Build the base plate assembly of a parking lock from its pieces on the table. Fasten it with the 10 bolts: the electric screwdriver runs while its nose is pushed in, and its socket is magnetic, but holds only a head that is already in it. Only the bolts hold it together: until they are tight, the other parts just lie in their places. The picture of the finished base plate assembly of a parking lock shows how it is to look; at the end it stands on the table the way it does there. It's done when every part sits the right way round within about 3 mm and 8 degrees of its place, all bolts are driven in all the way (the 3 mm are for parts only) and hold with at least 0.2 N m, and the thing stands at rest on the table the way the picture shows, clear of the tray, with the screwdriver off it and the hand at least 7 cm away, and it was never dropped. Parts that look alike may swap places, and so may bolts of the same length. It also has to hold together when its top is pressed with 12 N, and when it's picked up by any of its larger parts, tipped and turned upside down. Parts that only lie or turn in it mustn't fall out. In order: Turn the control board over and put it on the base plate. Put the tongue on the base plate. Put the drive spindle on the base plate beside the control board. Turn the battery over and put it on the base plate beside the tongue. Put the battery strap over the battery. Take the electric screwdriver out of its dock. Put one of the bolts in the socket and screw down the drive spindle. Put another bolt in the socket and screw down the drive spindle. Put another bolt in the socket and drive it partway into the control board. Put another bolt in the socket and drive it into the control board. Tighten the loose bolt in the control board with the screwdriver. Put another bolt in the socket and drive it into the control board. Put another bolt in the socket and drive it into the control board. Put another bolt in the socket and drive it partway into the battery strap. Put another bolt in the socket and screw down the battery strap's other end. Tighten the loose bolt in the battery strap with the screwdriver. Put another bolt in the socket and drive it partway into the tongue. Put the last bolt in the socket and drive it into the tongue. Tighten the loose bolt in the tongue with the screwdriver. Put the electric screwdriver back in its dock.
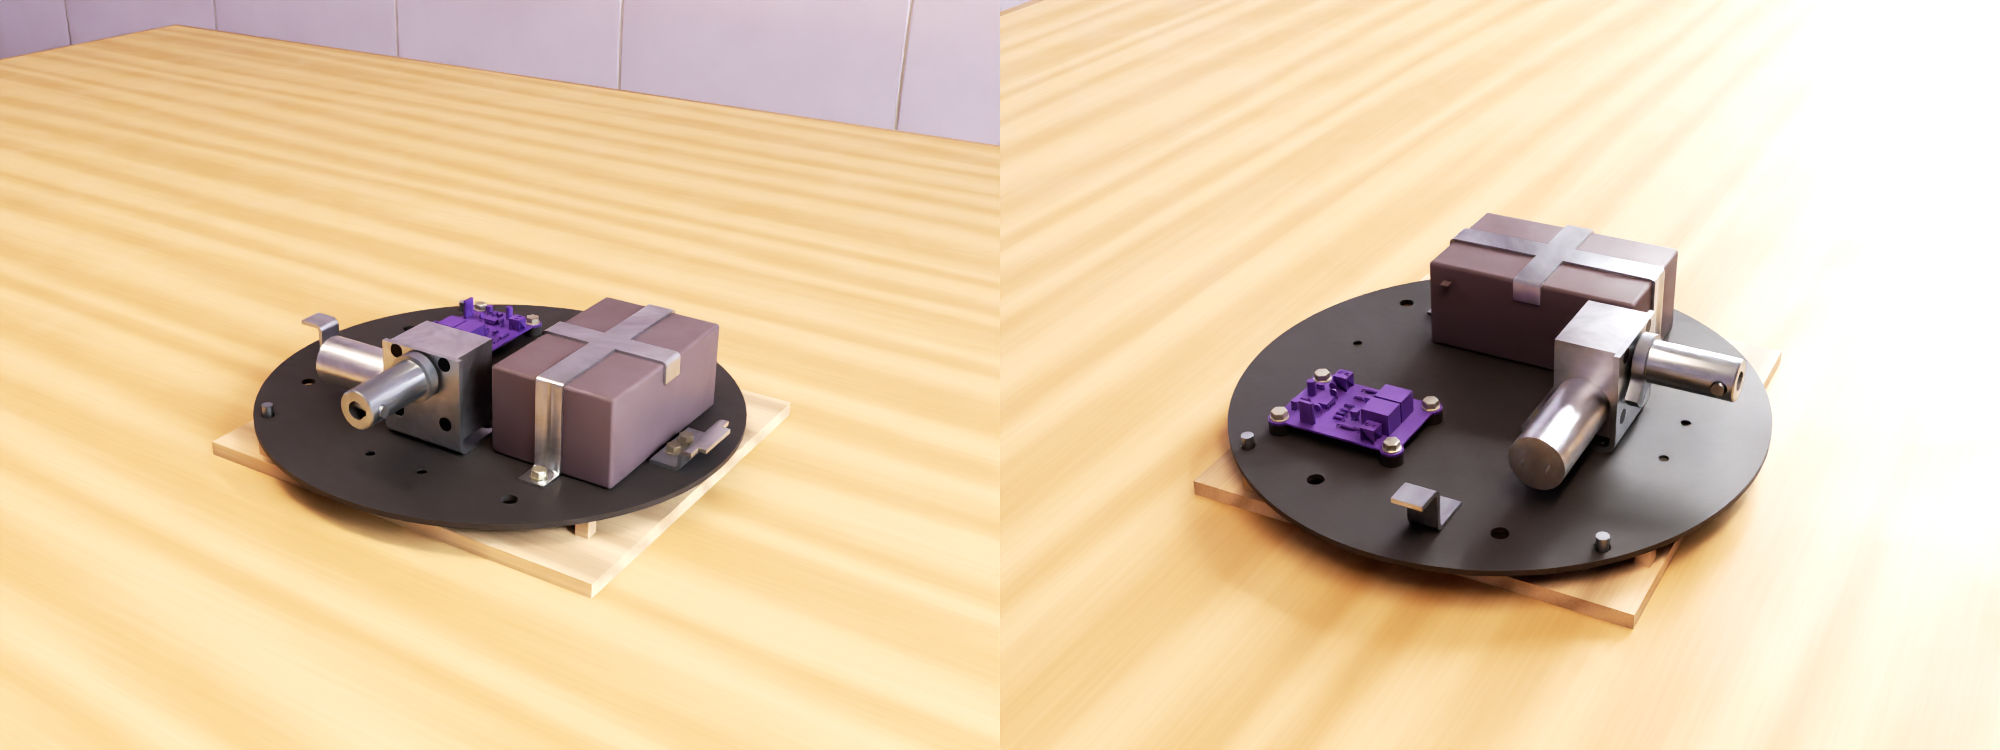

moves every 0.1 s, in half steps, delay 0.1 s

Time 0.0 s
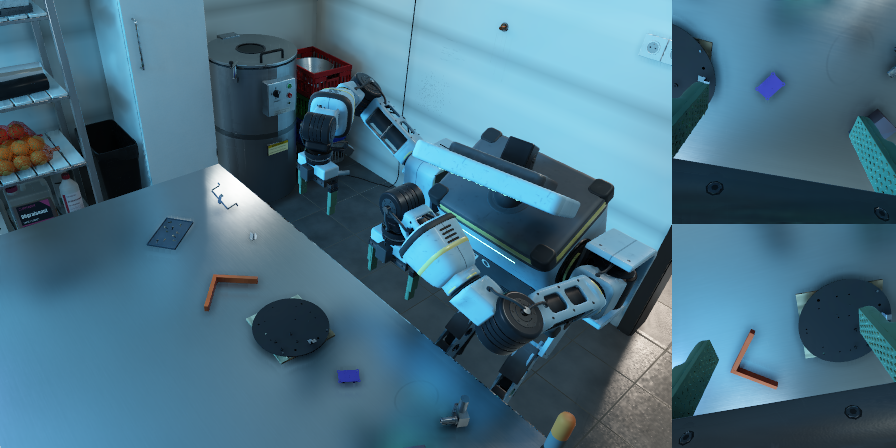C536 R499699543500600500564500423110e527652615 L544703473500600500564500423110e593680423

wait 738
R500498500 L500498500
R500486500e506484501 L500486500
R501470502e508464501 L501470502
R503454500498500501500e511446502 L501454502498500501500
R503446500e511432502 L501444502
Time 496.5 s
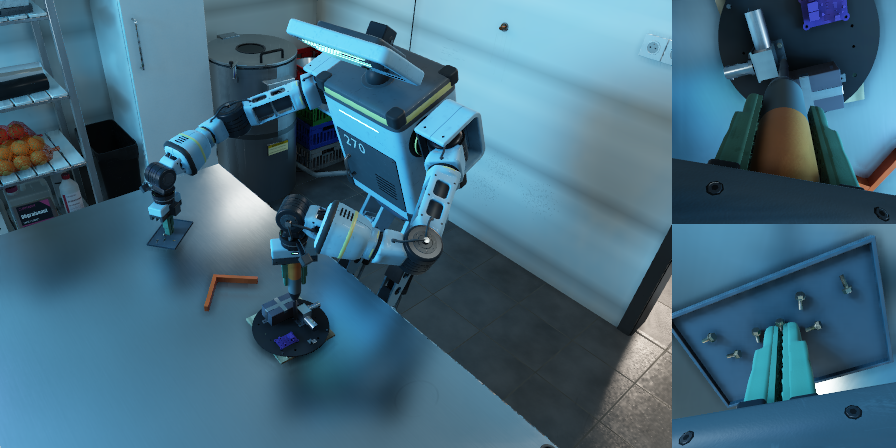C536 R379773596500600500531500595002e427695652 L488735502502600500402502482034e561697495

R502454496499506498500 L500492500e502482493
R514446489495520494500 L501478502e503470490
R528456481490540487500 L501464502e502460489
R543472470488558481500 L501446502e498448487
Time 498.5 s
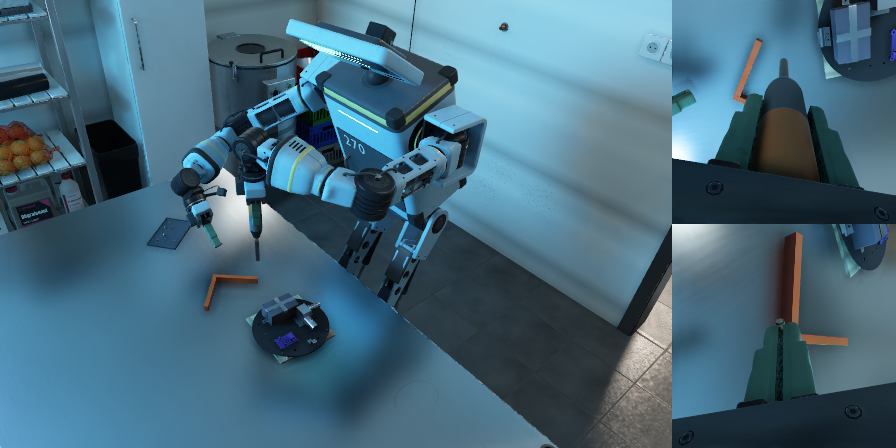C536 R428754558552562441516425436002e432708660 L459706532501600500529500404034e530666507

R558490461521542429500 L473498530500450500500
R558490461525538426500 L486498515500472503500
R558490461526534425500e519526486 L496498505
R554488459525530426500
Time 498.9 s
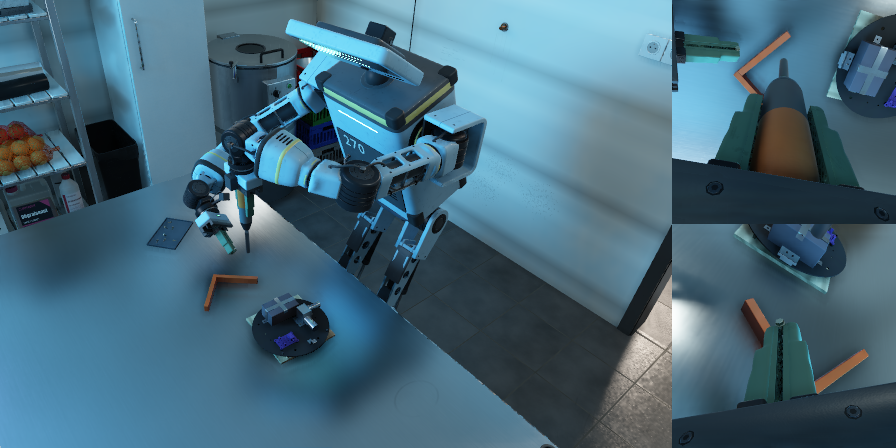C536 R440752550559542431457445429002e435714658 L452707539500600500564500423034e523666513

R551490461525526426500
R540492470521520439500
R527494480516512458500
R513494488509506476500
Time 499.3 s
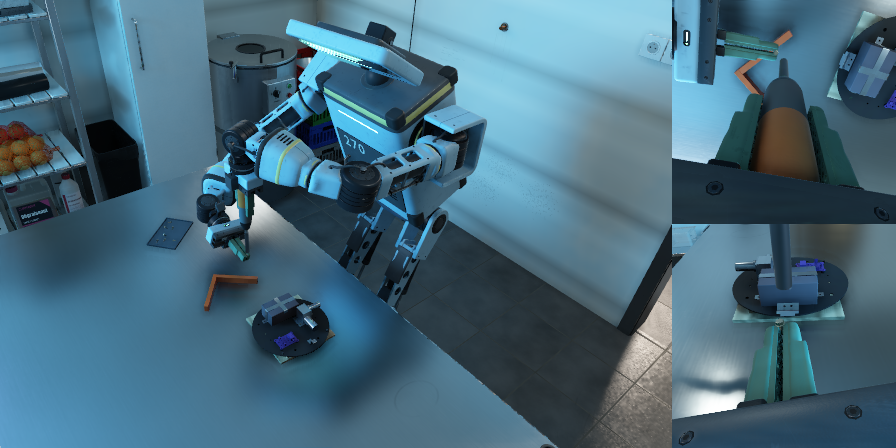C536 R451750542563523425425489434002e440720654 L452707539500600501564501423034e524666513

hold
hold
R500500500
hold
hold
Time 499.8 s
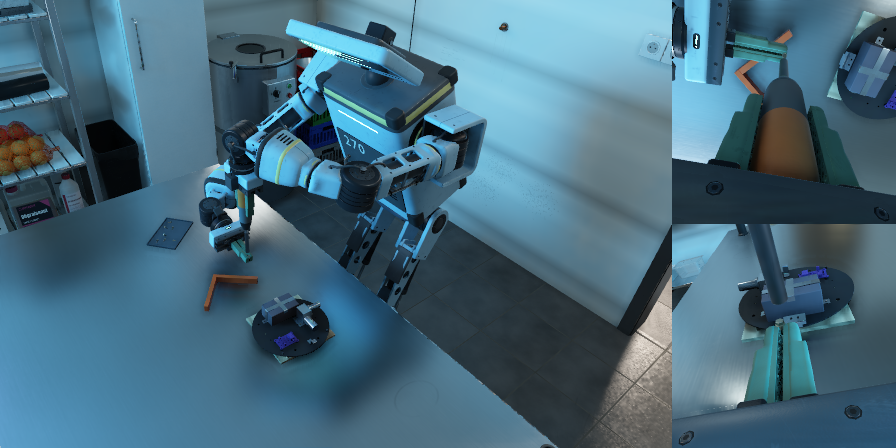C536 R453749540563519425423500436002e441721653 L452707539500600501564501423034e524666513

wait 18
L500500503499500498500
L501504504
L499510506499500498500
L501514504499500496500
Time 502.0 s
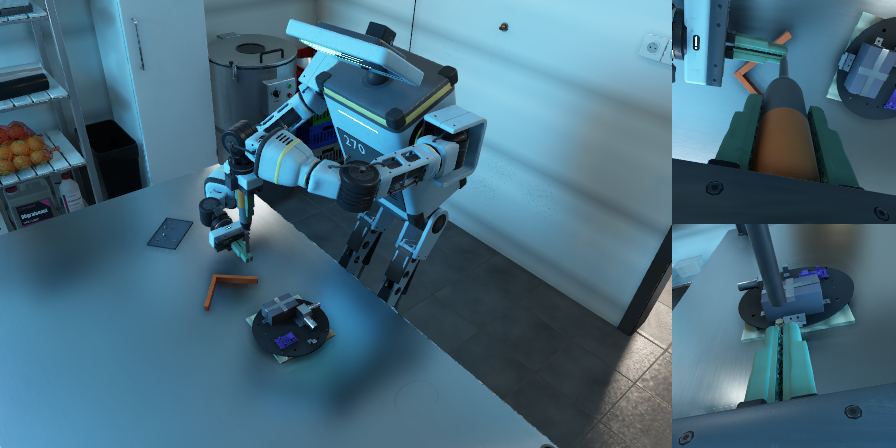C536 R453749540563519425423500436002e441721653 L452707540501600500564500423034e523666513

L501512504
L501506502e500496500
R501498502 L500502500
hold
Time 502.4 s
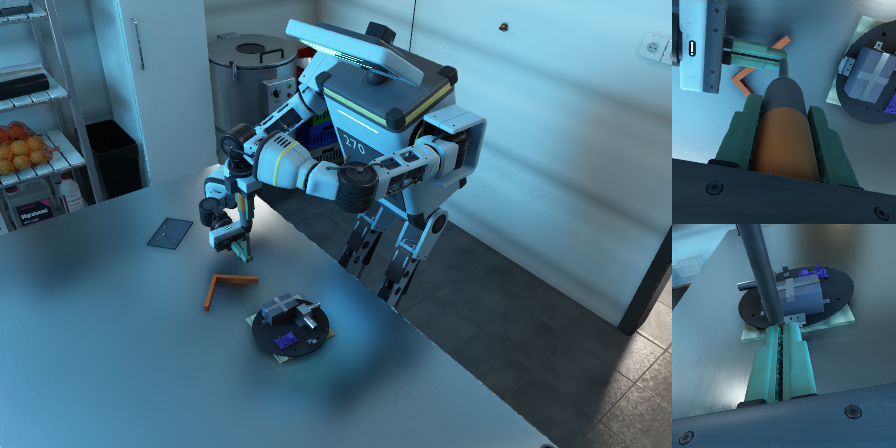C536 R453749540563519425423500436002e441721653 L452710541503600500564498423034e522667514

hold
hold
R500500500
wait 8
L500500500
L500500500500504500500
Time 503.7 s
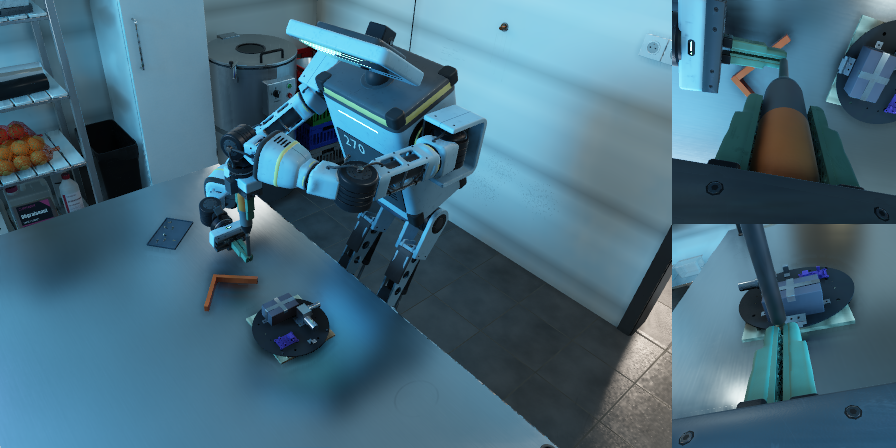C536 R453749540563519425423500436002e441720653 L452710541502600500564498423034e522667514

L500500500500518500500
L501500502500534500500
L501502502500550500500
L500500500500560500500
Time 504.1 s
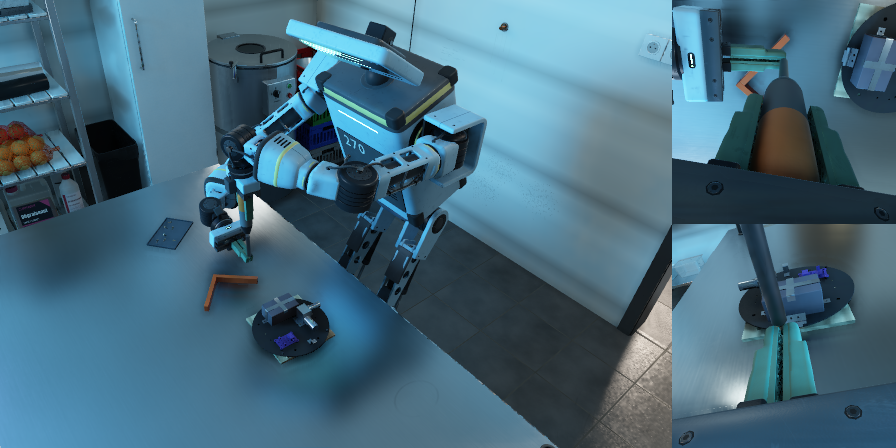C536 R453749540563519425423500436002e441720653 L452711541502600499549498413034e522667514

L500498497502564499500
L502498499502564499500
L500500500500564500500
L500500500500566500500
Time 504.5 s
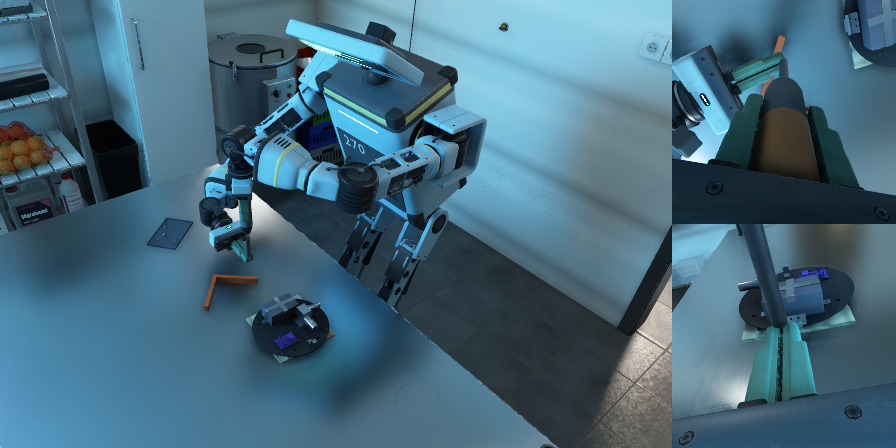C536 R453749540563519425423500436002e441720653 L452711540502600499503499400034e522667514

L500500500502566499500
L500500500502564499500
L500500500500564500500
L500500500500564500500
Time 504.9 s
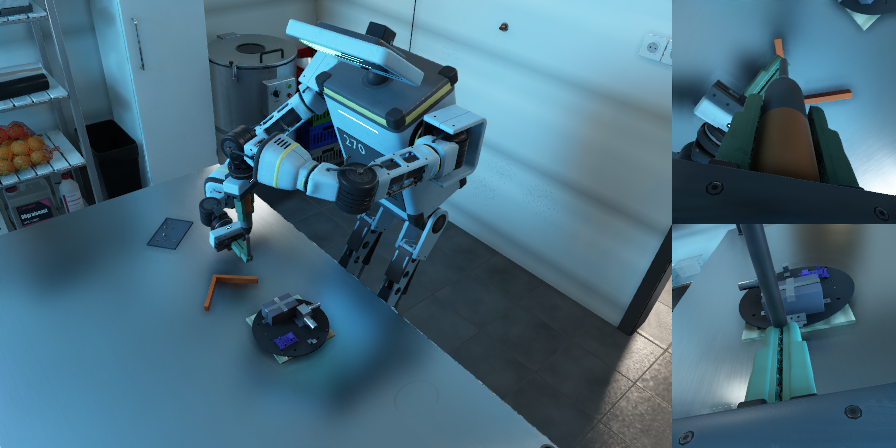C536 R453749540563519425423500436002e441720653 L452711540503600499461500408034e522668514

L499500498500564500500
L499498498500562500500
L499498498500556500500
L500500500500544500500
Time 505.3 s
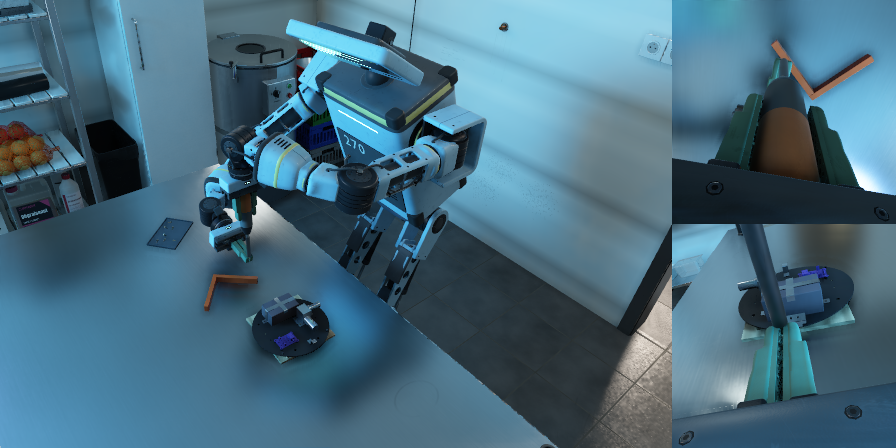C536 R453749540563519425423500436002e441720653 L452711540502600499423501436034e522668514

L500500500500524500500
hold
hold
hold
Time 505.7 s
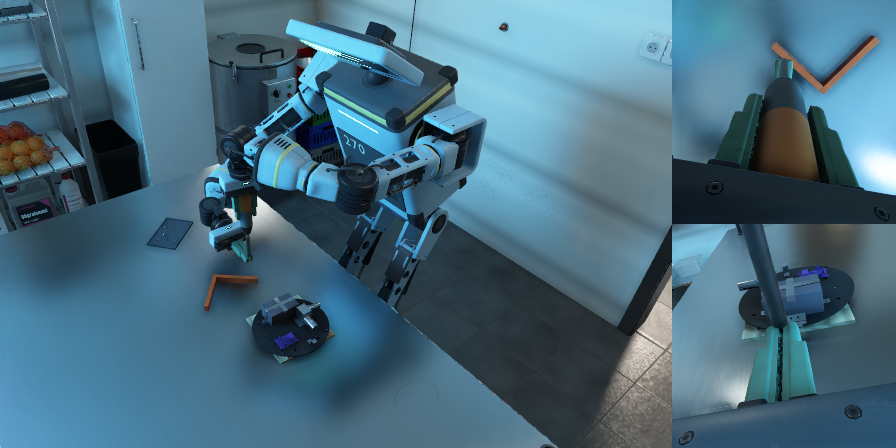C536 R453749540563519425423500436002e441720653 L452711540502600499412502453034e522668514

Le496548508
hold
hold
hold
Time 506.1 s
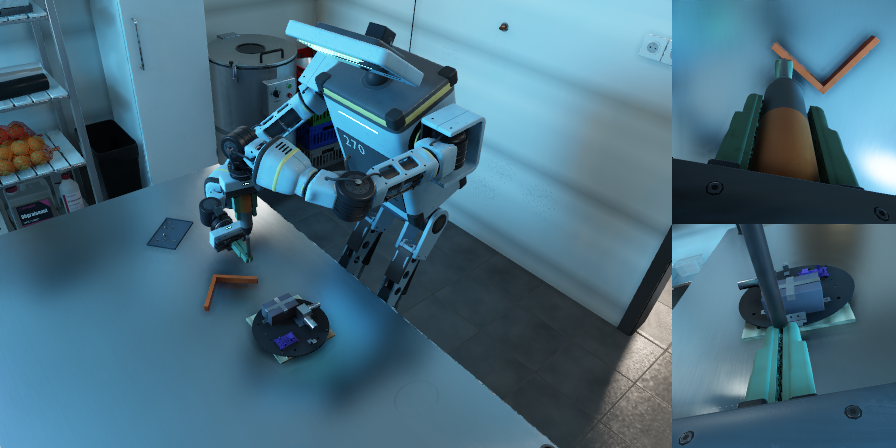C536 R453749540563519425423500436002e441721653 L452711540502600499412502453034e521674515

hold
hold
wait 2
R500500500500500500514
hold
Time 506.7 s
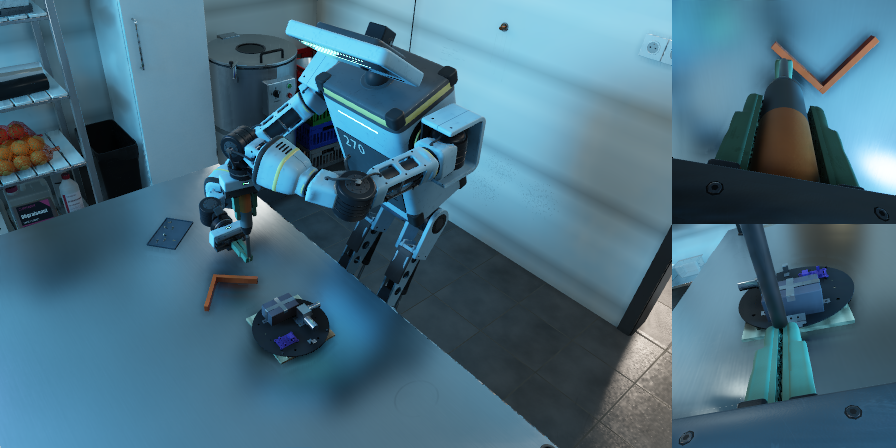C536 R453749540563519425423500436002e441721653 L452711540502600499412502453034e522674515

R500500500
hold
hold
hold
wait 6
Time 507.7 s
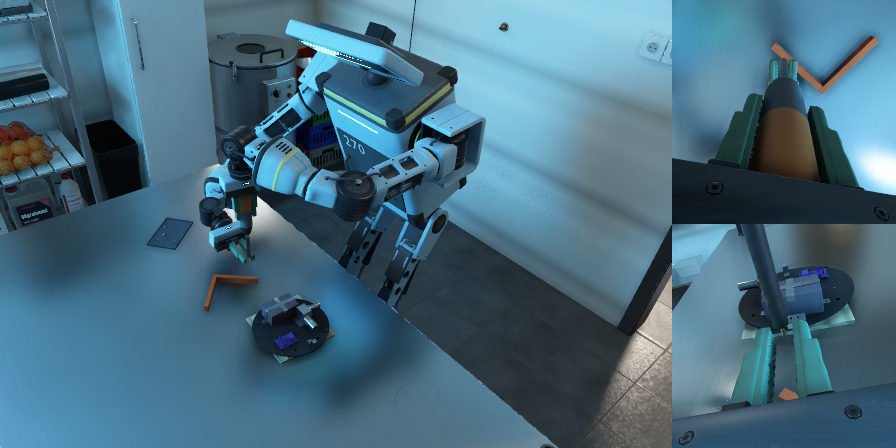C536 R453749540563519425423500436016e441721653 L452711540502600499412501453034e522674515

hold
hold
hold
hold
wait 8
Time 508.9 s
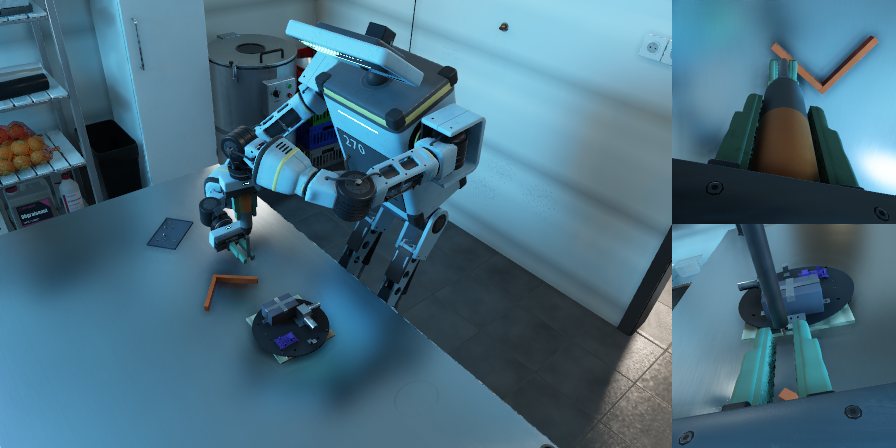C536 R453749540563519425423500436016e441721653 L452711540502600499412501453034e522674515

hold
hold
hold
hold
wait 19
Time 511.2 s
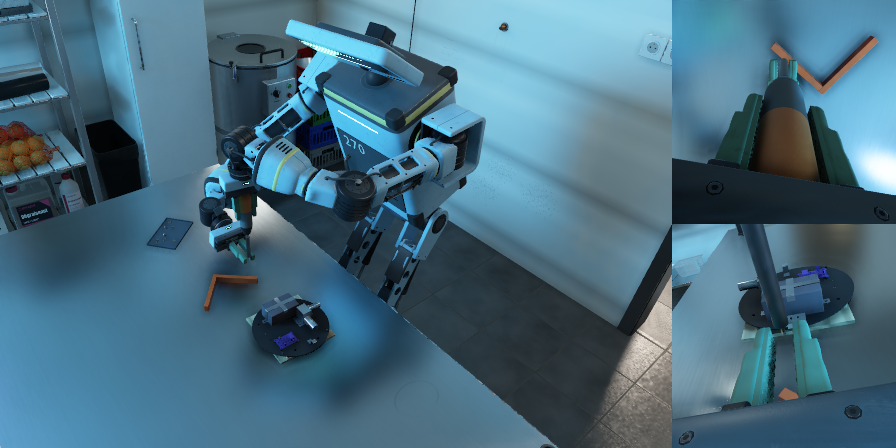C536 R453749540563519425423500436016e441721653 L452711540502600499412501453034e522674515

hold
hold
hold
hold
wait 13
